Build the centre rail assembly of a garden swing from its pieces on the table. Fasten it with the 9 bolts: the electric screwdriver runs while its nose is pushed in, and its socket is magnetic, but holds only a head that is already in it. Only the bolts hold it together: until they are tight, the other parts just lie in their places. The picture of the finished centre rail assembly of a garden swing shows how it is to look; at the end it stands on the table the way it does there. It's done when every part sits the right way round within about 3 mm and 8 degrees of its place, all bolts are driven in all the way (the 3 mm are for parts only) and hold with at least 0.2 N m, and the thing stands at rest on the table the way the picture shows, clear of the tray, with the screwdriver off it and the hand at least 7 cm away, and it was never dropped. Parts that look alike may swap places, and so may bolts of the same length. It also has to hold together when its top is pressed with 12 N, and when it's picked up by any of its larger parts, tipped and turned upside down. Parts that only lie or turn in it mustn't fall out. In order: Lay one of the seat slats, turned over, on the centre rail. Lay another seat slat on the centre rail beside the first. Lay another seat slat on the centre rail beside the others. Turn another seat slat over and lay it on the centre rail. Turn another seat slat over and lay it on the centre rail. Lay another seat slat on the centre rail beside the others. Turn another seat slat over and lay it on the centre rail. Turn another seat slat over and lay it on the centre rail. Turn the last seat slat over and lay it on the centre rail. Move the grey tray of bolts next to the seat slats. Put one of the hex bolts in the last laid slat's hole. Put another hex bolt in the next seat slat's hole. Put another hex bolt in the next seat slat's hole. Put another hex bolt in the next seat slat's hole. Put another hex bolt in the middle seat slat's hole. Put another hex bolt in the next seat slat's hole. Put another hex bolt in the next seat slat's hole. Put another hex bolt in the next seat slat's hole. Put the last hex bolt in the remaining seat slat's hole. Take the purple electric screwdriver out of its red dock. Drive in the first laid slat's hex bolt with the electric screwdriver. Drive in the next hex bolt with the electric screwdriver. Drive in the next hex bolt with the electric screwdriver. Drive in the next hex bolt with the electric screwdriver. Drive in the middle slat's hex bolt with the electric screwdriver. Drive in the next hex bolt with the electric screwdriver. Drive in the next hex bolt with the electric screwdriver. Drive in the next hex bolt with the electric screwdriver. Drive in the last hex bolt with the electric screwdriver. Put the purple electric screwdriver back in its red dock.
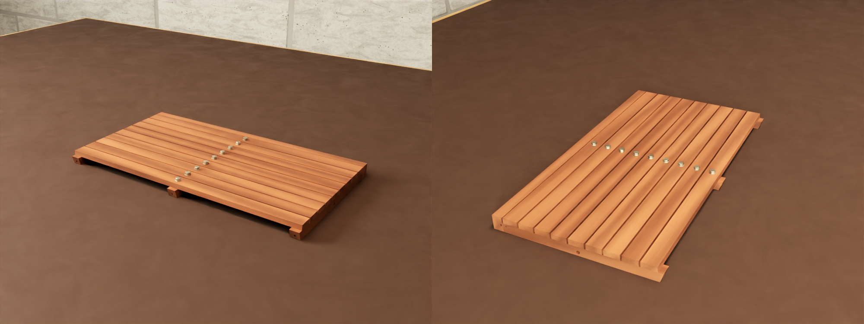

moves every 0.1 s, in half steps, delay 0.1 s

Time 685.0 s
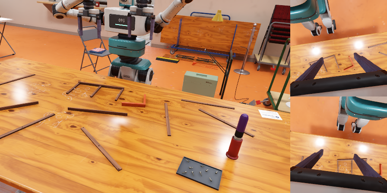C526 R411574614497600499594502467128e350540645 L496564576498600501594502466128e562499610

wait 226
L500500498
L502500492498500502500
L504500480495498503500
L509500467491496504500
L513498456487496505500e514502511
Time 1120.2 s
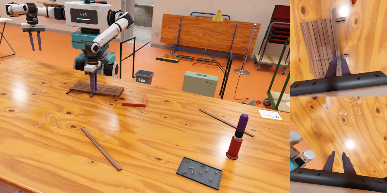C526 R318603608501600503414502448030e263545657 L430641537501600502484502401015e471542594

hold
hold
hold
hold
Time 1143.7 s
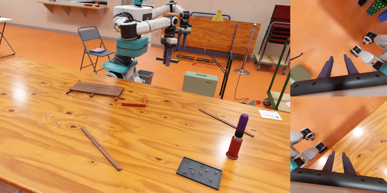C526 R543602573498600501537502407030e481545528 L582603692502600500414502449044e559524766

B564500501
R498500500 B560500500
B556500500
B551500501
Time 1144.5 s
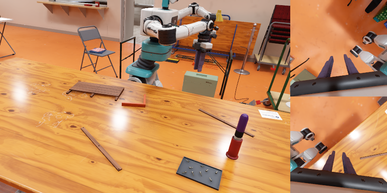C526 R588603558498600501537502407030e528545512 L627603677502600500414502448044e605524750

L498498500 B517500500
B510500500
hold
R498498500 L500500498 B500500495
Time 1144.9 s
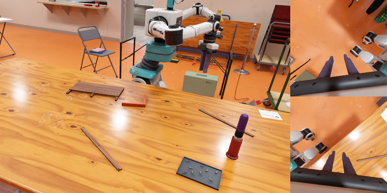C526 R594603556498600501537502407030e536545509 L633603675502600500414502448044e613524747

R493498496500502500500 L502500492500502500500 B499500489
R488500489500504500500 L503500484500504500500 B500500482
R484500487500506500500 L504500478500506500500 B501500475
R480500488500506500500 L505500477500506500500 B501500469
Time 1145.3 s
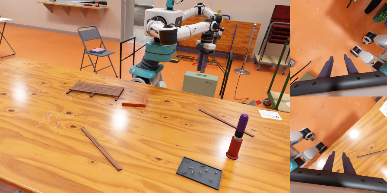C526 R588602551498600501531502405030e530545509 L634603668502600500411502454044e618524743

R480500488500506500500 L504500478500506500500 B500500463
R482500490500506500500 L502500480500506500500 B500500457
R482500490500506500500 L501498478500506500500 B500500451
R481502492500504500500 L501500478 B500500446
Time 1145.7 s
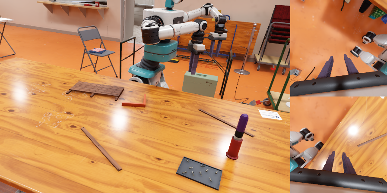C526 R572602542498600502515502401030e509545509 L637603650502600500405502469044e630523726

R481500494500504500500 L500500482498504500500 B500500442
R483500494500504500500 L499500484498504500500 B500500437
R485500495500504500500 L499500484500504500500 B500500433
R484500497500504500500 L497500485500504498500 B500500429
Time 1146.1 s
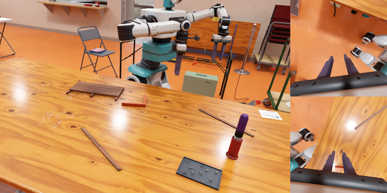C526 R548602535499600502493502400030e479545515 L635603625502600499400502491044e644522702

R486500497502504500500 L497500487500504498500 B500500426
R488500500502504502500 L496500489500504500500 B500500424
R490500500 L496500491 B500500422
R490500500498502500500 L495500493498502500500 B500500419
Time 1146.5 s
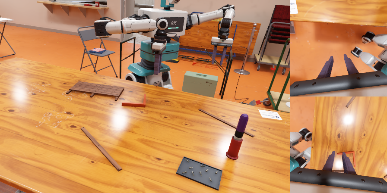C526 R518603533499600503467502406030e448546531 L626603597502600499401502517044e653521670

R492500500 L495498493 B500500418
R494500501500502500500 L497498495500502500500 B500500418
L498500498 B500500418
B500500419
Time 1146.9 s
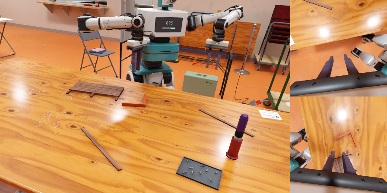C526 R488603538500600502443502418030e419545556 L609603572502600499410502543044e654521635

L500500500 B500500420
R502500500 L502500500 B500500421
R504500499500498500500 L504500503 B500500423
R505500497 L505500503500498500500 B500500426
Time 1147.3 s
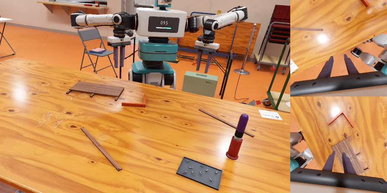C526 R463603551501600502424502435030e400545585 L588603554501600498423502564044e648521603

R507500495500498500500 L507500504 B500500429
R509500494 L509500506500498500500 B500500433
R510500492502496500500 L511500506498496500500 B500500437
R508500491 L513500505 B500500441
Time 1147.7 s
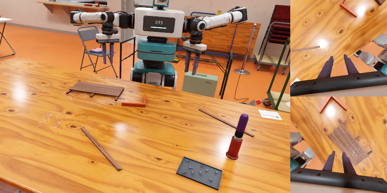C526 R445603565501600502413502451030e390546612 L568603543501600498437502578044e636522578

R510500490500496500500 L513500505500496500500 B500500446
R511500488 L515500505500496500500 B500500452
R511500486500496500500 L517500506500496500500 B500500457
R513500486500494500500 L519500506500496500500 B500500462
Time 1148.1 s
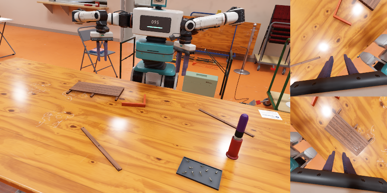C526 R435603576502600502407502463030e387546632 L555603538501600497448503585044e626522562

R511500486500494500500 L519500506500494500500 B500500469
R511500484500494500500 L519500506502494500500 B500500476
R514500482 L522500504502494500500e520500514 B500500482
R514500480500496500500 L522500504500494500500 B500500488
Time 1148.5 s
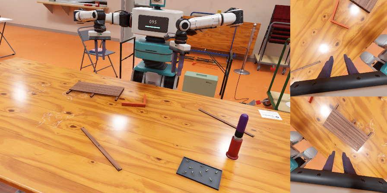C526 R432603581502600502406503467030e387546641 L549603537500600498452502588044e621523555

R512498482500494502500 L520500504500494500500 B500500494
R512500482500494502500 L522502504500496500500
R511500486500496500500 L518500504500496500500
R506500491500496500500 L512500502
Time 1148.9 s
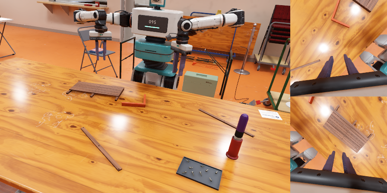C526 R434603579501600502406502465030e388546638 L552603538500600498450502587044e624524556

R503500495 L506500501
hold
R500500500
hold
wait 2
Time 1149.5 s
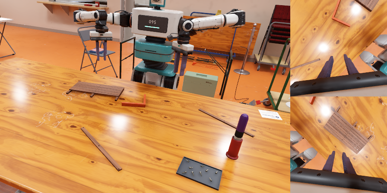C526 R434603578501600502407502464030e389546636 L553603538500600498449502586044e625525557

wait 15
L505502495500496500500
L515506485500486500500
L526510475500476500500
L533512468500472500500
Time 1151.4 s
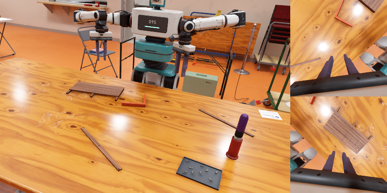C526 R434603578501600502407502464030e389546636 L555604536501600498443502582044e626525557

L538514465500468500500
L538514463500464500500
L541516461500464500500
L541516461500464500500
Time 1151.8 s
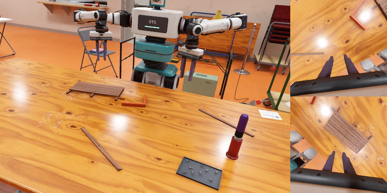C526 R434602578501600502407502464030e389546636 L563607527501600499424501565044e631529560

L541514460498464498503
L541514460498464498500
L539514461500464500500e507502506
L539514461500464500500
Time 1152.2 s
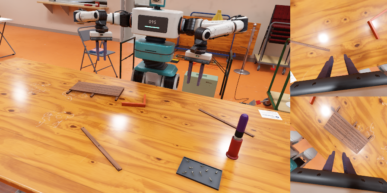C526 R434602578501600502407502464030e389546636 L572611518502600499409502541047e633532562

L539512459498464500495
L541514460498466500500e506520501
L541514458500466500500
L543514460500464498500
